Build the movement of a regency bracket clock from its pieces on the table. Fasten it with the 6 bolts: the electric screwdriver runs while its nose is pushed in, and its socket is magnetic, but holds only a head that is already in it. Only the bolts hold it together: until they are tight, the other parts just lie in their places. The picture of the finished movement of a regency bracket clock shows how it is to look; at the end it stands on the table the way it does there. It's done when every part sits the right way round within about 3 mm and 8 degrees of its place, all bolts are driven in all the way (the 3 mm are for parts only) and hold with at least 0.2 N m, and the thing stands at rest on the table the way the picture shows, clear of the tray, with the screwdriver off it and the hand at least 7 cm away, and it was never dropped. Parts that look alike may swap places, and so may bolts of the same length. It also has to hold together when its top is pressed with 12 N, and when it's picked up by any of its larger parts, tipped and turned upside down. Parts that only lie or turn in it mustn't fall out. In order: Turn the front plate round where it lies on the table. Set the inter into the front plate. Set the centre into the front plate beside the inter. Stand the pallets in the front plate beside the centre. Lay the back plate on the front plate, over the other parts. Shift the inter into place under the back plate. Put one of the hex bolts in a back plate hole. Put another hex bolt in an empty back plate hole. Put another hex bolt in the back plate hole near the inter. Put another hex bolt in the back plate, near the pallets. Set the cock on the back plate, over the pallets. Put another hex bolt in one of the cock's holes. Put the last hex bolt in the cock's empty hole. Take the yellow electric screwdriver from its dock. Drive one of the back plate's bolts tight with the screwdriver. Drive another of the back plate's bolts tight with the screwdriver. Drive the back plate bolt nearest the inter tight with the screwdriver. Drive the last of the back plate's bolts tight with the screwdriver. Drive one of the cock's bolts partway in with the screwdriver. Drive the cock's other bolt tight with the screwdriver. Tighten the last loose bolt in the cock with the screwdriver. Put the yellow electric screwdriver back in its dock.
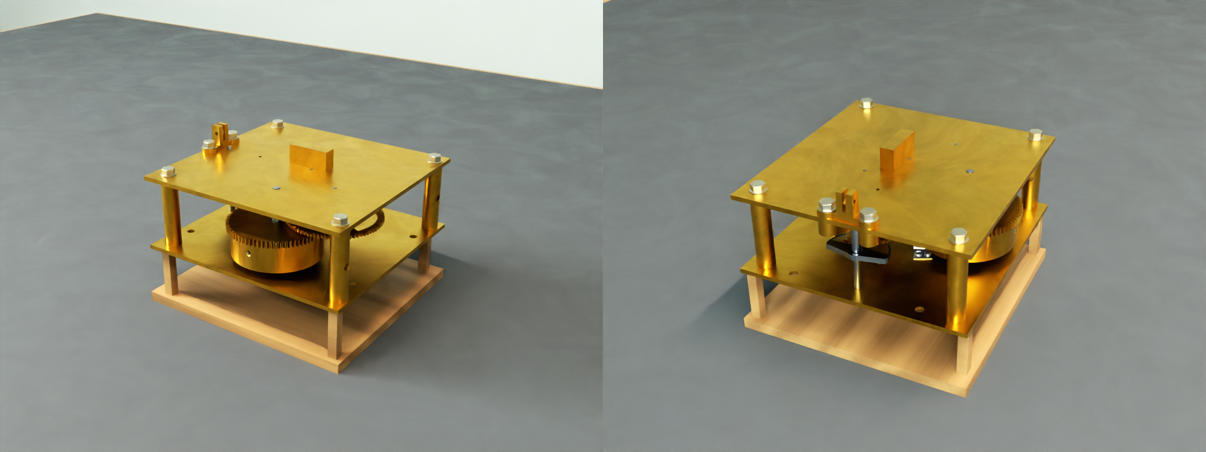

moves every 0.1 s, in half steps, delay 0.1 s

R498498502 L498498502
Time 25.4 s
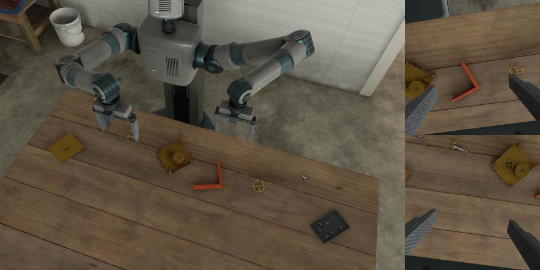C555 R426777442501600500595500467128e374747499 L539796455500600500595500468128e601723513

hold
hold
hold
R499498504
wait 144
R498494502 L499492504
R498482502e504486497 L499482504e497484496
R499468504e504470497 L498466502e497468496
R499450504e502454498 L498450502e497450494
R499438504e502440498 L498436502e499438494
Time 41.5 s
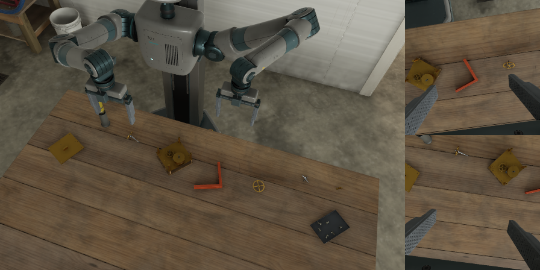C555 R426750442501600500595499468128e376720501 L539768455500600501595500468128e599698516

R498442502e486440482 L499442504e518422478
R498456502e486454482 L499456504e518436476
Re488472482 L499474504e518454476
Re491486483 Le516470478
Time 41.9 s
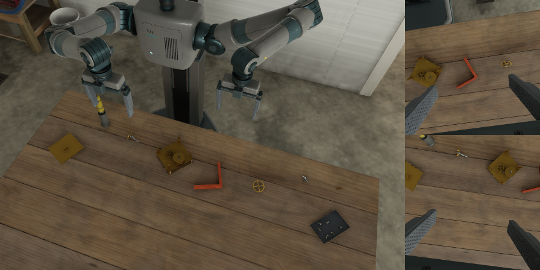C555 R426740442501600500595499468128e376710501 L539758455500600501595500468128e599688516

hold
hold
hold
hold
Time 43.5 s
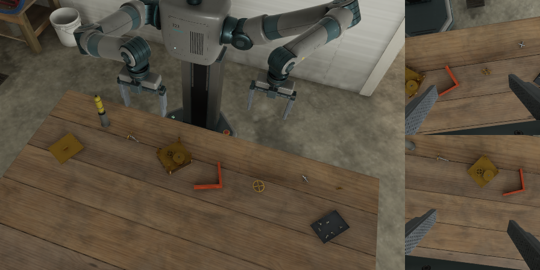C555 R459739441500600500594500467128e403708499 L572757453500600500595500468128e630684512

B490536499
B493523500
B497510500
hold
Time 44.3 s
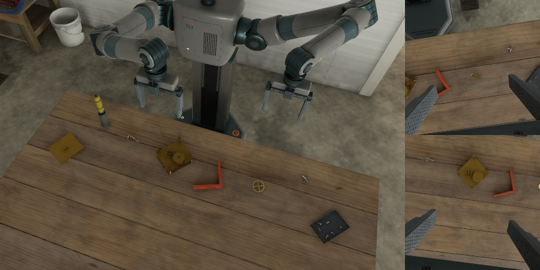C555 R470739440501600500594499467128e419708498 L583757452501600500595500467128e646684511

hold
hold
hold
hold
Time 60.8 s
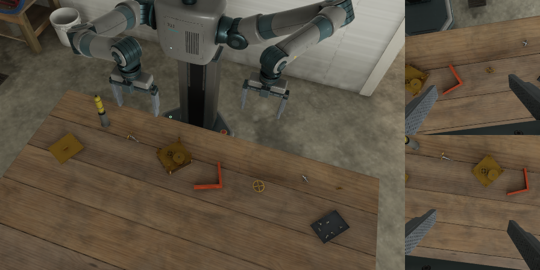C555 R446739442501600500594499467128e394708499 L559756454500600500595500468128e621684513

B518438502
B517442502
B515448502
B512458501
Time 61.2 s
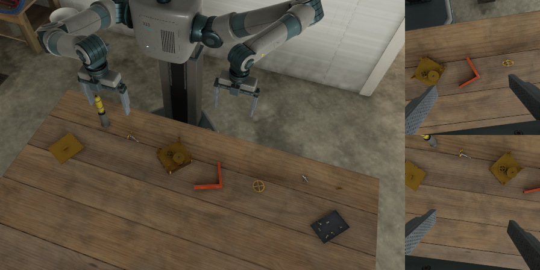C555 R421739443501600500595499468128e369708500 L534757456500600500595500468128e595684515

B509469501
B505482500
hold
hold
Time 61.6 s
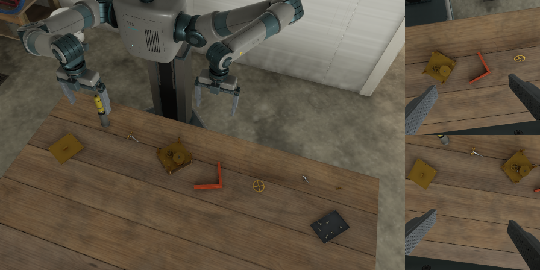C555 R406739443501600500595499468128e355708500 L519756457501600500595499469128e581684516

hold
hold
hold
hold
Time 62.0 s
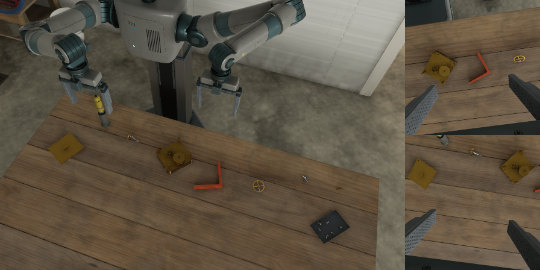C555 R408739443500600500595500468128e355708500 L521757457500600500595500469128e581684516

hold
hold
R503498504
hold
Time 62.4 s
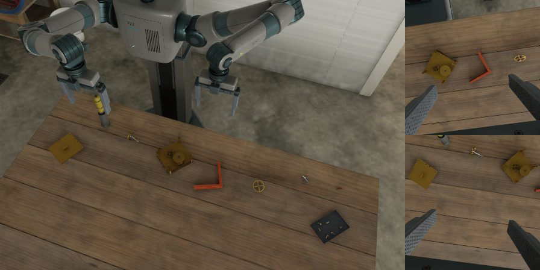C555 R407739443501600500595499468128e354708500 L519757457500600500595500469128e581684516

hold
hold
hold
hold
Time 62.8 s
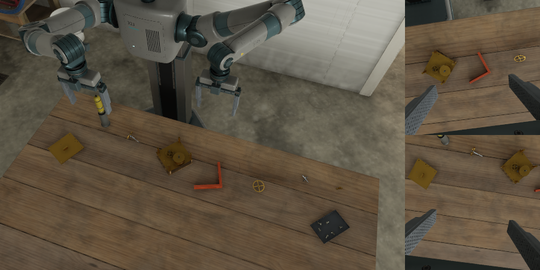C555 R407739443500600500595500468128e354708500 L520757457500600500595500469128e581684516

hold
hold
hold
hold
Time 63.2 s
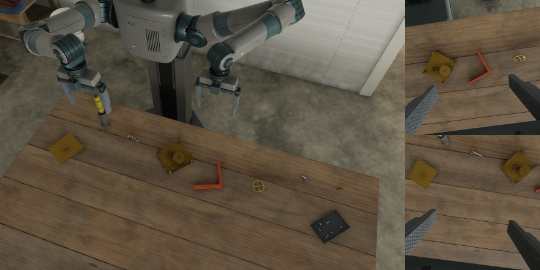C555 R407739443500600500595500468128e355708500 L520757457500600500595500469128e581684516

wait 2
R492504510 L493506504500502500500
R478514525e466500513 L480522504500508500500
R459530543e433492532 L462544503500514500500
R441546561e404480551 L441568501500522500500
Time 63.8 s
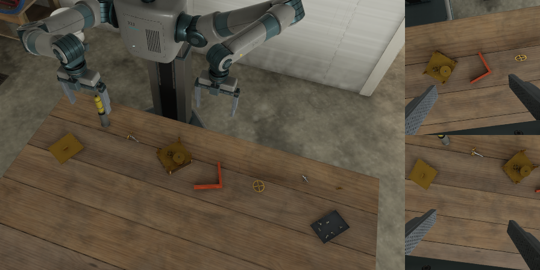C555 R406740445500600500595500468128e353708501 L519759457500600501594500467128e581684515

R427558574e389472569 L427584502500526500500
R418566581e387476577 L421596503498530500500
R417570586 L417600504498530500500
R417572586 L418600506498530502500
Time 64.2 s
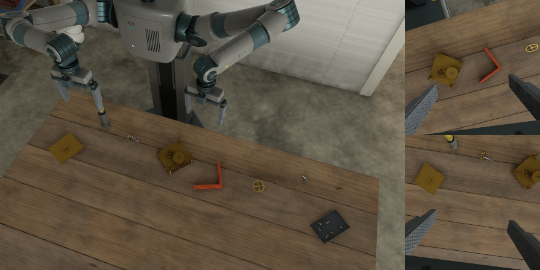C555 R394749455500600499595500468128e336704510 L508772457501600501589499454128e575683507

R417572586 L414600507498528502500
R415570584 L412600507500528502500
R415570586e406546571 L409598506498528502500
R417568586 L409596506500530502500e420538402
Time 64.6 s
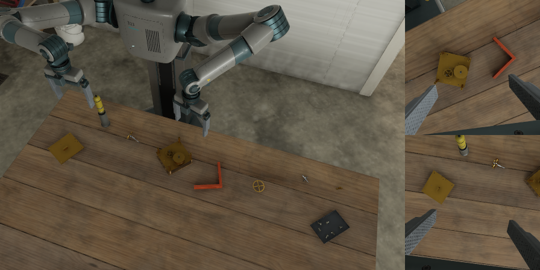C555 R381761468500600499595500468128e319709521 L494788457501600501580499440128e564683494

R419570587 L409596504498530502500e420550402
R419570587 L413598501498528502500
R421570585 L412602499498528502500e416572406
R419568587 L414600499498528502500
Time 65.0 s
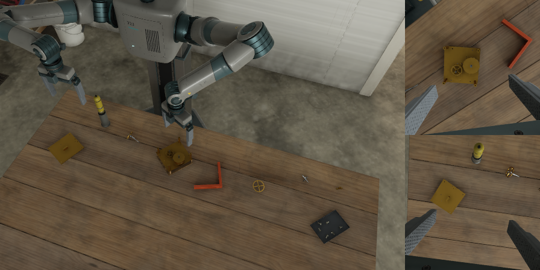C555 R368772482501600499595499468128e305716534 L480804457501600500570499428128e550689479

R420566589 L416594500498528502500e415574421
R424566590 L425584501498526502500
R424568588 L435572501498522502500
R423570584 L449558502498516502500
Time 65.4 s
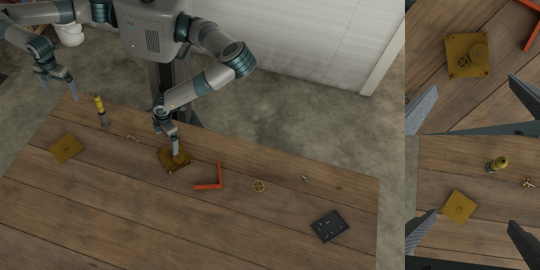C555 R355783495501600500595499468128e293725550 L467819457501600500558499418128e536699466

R424568578 L464542501e460540473
R431564575e466542605
R442554568
R455544560
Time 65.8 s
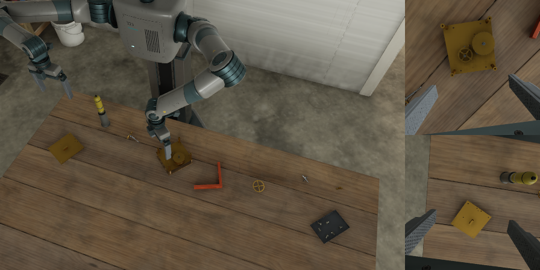C555 R343795508501600500595499468128e286733568 L461826457501600500553499415128e528705461

R467528547
R481516530
hold
R499502504
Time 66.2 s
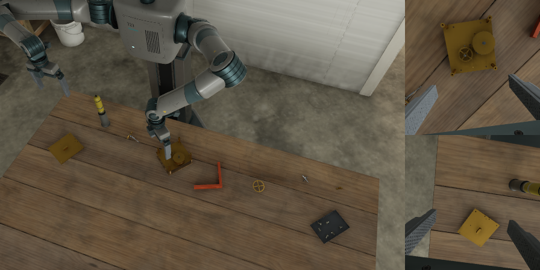C555 R338800515501600500595499468128e283737579 L461826457500600499553499415128e528706461

hold
hold
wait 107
L502490502
L503474504
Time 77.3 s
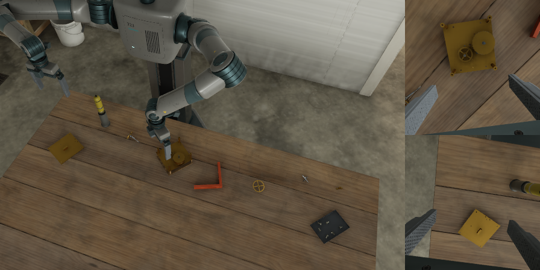C555 R338800515501600500595499468128e283737580 L461826457500600499553499415128e528706461

L505460503
L505454503
L504462501
hold
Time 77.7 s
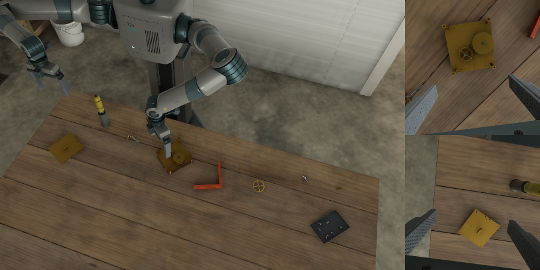C555 R338800515501600500595499468128e283737580 L461821457500600499553499415128e530703463

hold
hold
hold
hold
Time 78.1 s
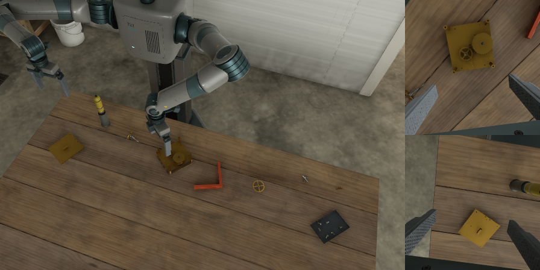C555 R337800515501600500595499468128e283737580 L461819457500600499553499415128e531702464

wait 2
R502502502 L502502502
R502514502e500518498 L502516502e499522496
R502532502e500536498 L502534502e500540498
R502552502e500556498 L500554502e500560498
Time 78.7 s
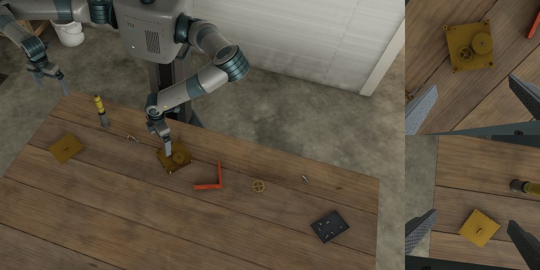C555 R338801515501600500595499468128e283737580 L461819457500600499553499415128e530702464

R502564502e500568498 L500564502e498572500
R502570502e500574498 L500570502e498576500
R502568502e500572498 L502568502e498574500
R502558502 L502558502500500500500e498562502
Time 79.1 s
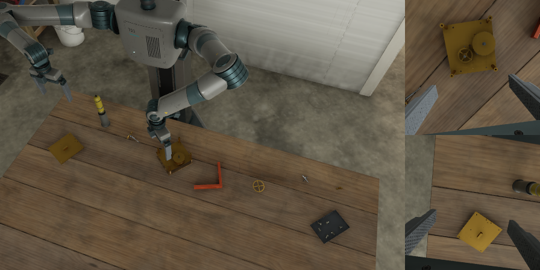C555 R338810515501600500595499468128e283747580 L461829457500600500553500415128e531712463

R502538502 L502540502
hold
hold
hold
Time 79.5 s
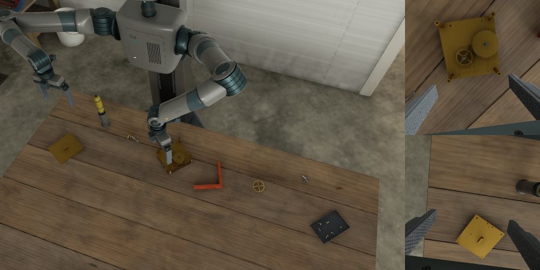C555 R338818515501600500595499468128e283755580 L461837457500600500553500415128e530719463

hold
R500500502
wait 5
L504508499
L508522498
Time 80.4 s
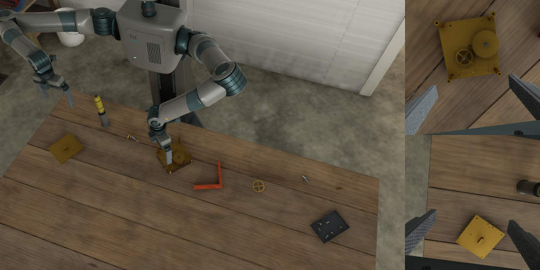C555 R338818515501600500595499468128e283755580 L461837457500600500553500415128e530720463

L510536500
L509548502
L507552503
L502556502
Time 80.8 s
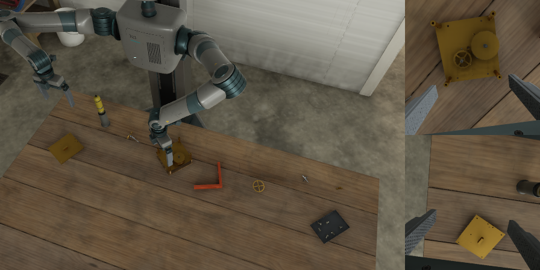C555 R338818515501600500595499468128e283755580 L462842457500600500553500416128e530722462

L502552502
L502548502
L504536501
L502522502500500502500
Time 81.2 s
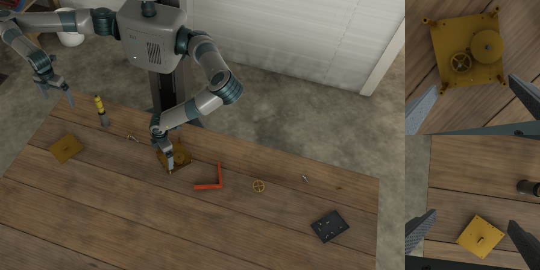C555 R337818515501600500595499468128e283755580 L463850457501600500553500415128e527727459

R502498502
hold
hold
hold
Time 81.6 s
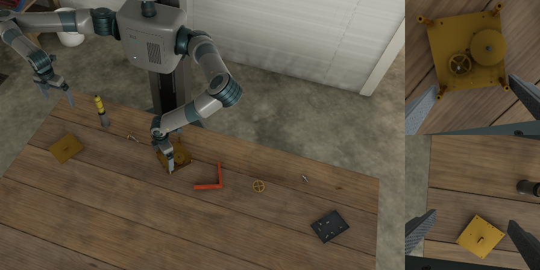C555 R338818515501600500595499468128e283755580 L463853457500600500553500415128e527729458

hold
L502498502500500500460
L502498502500500500460
L502498502500500500460
L502498502500500500490
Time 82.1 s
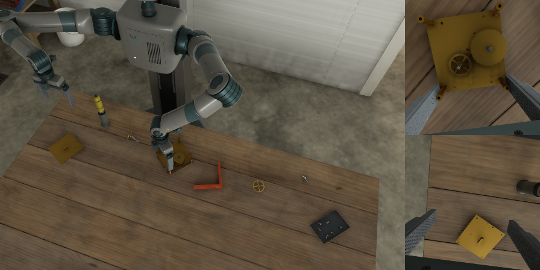C555 R338818515501600500595499468128e283755580 L463853457500600500553500416118e527729458

L502498502500500500490
L502498502500500500490
hold
hold
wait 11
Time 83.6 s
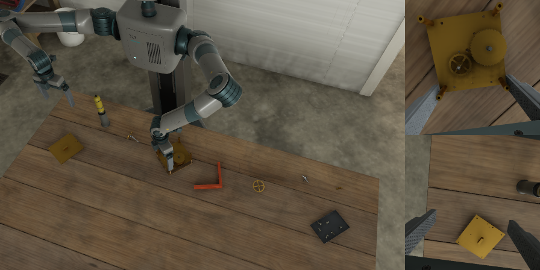C555 R337818515501600500595499468128e283755580 L463853457500600500554500416118e527729458

hold
L502498502500496500500
L505498495500486500500
L510498490500472500500
L513498485500458500500e515508501
L515496483500450500500
L515496483500448500500
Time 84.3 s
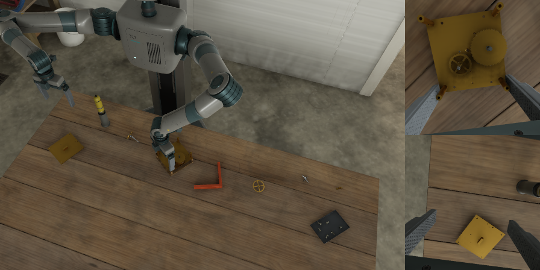C555 R338818515501600500595499468128e283755580 L464853455500600500562500422117e527729459

L517496482498448500500
L519498484500448500500
L522498486498448500500
L522498489500448500500
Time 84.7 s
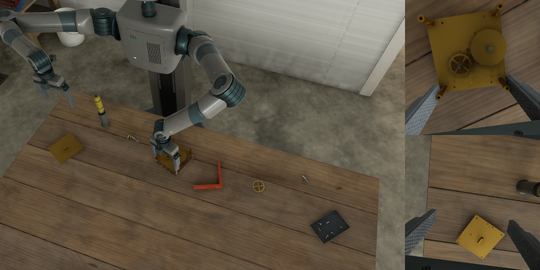C555 R338818515501600500595499468128e283755580 L466853452500600500581500442118e530730459

L525498493500448500500
L526498495500448500500
L526498497500448500500e524506506
L526498497500448500500
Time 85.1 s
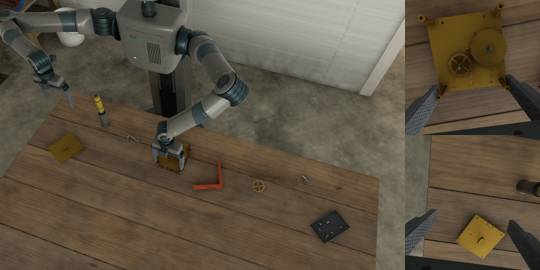C555 R338818515501600500595499468128e283755580 L470853451500600500594500467118e533729460

L526496499500448500500
L526496499500448500500
L525496501500448500500
L525496503500448500500
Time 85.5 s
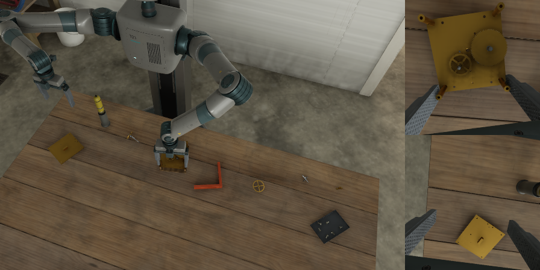C555 R338818515501600500595499468128e283755580 L474853450500600500600500494117e537730461

L524496506500448500500
L524496508500448500500
L524496508500448500500
L524498509500450500500
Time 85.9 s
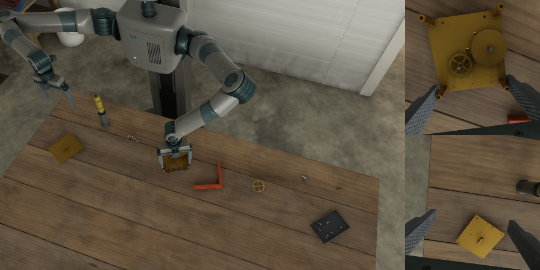C555 R338818515501600500595499468128e283755580 L478853451500600500597500523118e540729463

L525498511500450500500e524504508
L523498514500448500500
L523498516500446500500
L522498516500448500500
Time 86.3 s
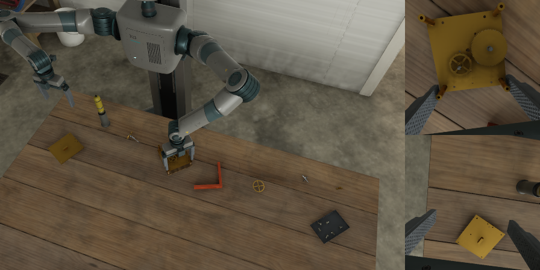C555 R338818515501600500595499468128e283755580 L482853452500600500588500548118e544729464

L521498514500450500500
L517500515500454500500
L515500513500460500500
L510500510500472500500
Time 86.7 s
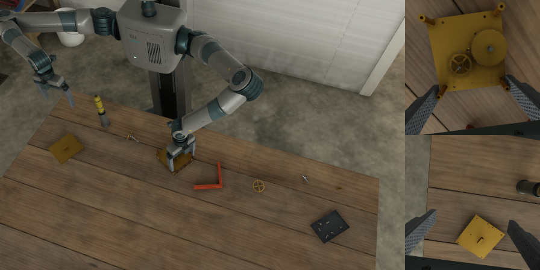C555 R338818515501600500595499468128e283755580 L485853454500600500571500570118e547729466

hold
hold
L503500504
hold
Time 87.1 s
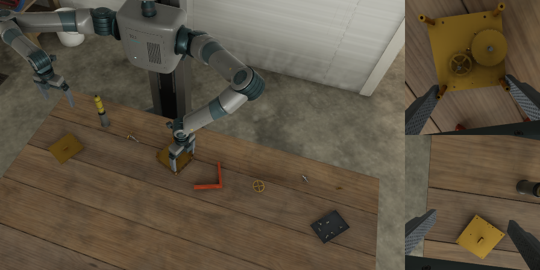C555 R338818515501600500595499468128e283755580 L486853456500600500563500578118e548729466

hold
hold
L500500502500500500514
hold
hold
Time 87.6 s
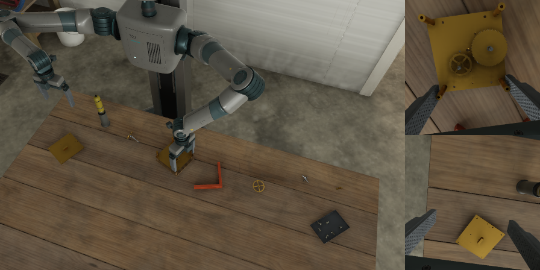C555 R338818515501600500595499468128e283755580 L486853456500600500563500578119e548729466

hold
L502496502
L502482502
L502462502
L500444500e518474519
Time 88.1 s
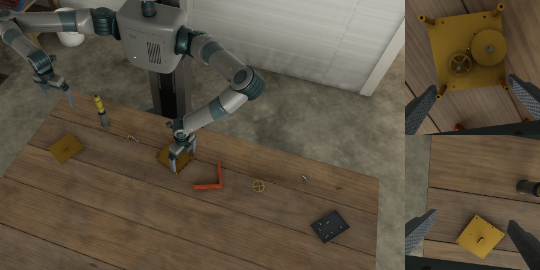C555 R338818515501600500595500468128e283755580 L486853456500600500563500578128e548729466

L500434500
L502438500
L500446500
L500464502
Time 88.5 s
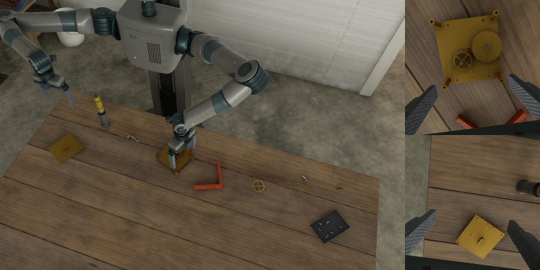C555 R338818515501600500595499468128e283755580 L486843455500600500563500578128e551724470

L500480502
hold
hold
hold
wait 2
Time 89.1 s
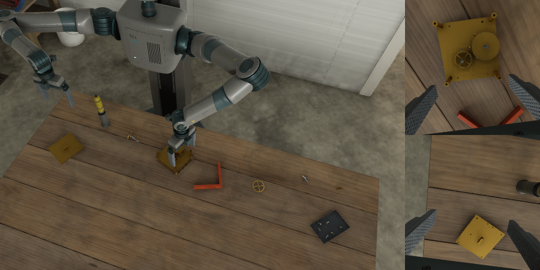C555 R338818515501600500595500468128e283755580 L486840455500600500563500578128e552722472

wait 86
R502496502
R502480502
R500458502
R500436502
R498424500
R500430500
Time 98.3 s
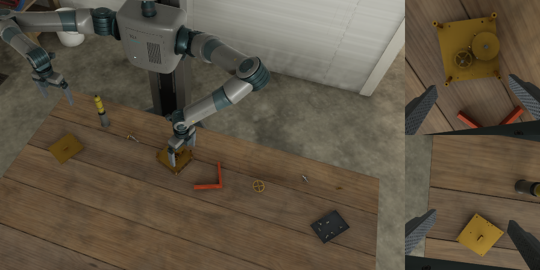C555 R338813515501600500595499468128e283754580 L486840455500600500563500578128e552722472

R500444500
R502464502
hold
hold
